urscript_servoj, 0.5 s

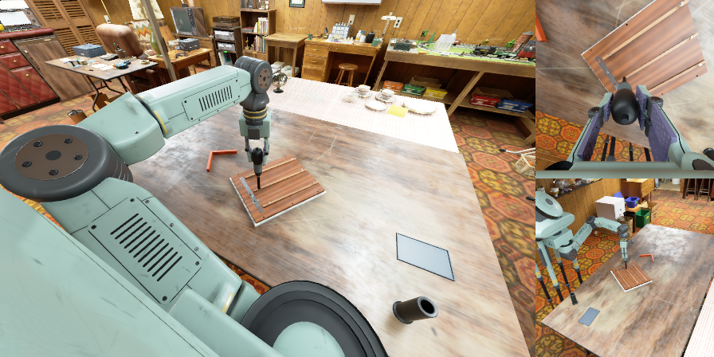R joints -91 113 83 102 66 92 -37, 612 283 952, 0 0 -100, 42 -91 0, 36. Torso joints 608. Base. Head 28 47. Camera 226 37 1338, 60 32 -73, 47 -88 0
servoj([-1.5927, 1.9742, 1.4444, 1.7814, 1.1534, 1.6007, -0.6500])
rq_move(179)
set_torso([0.608])
set_base([0.000, 0.000, 0.0000])
set_head([0.4919, 0.8222])

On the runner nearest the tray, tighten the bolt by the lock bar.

servoj([-1.5824, 1.9319, 1.3890, 1.7643, 1.1776, 1.6682, -0.6635])
rq_move(255)
set_base([0.000, 0.000, -0.0001])
set_head([0.4935, 0.8217])
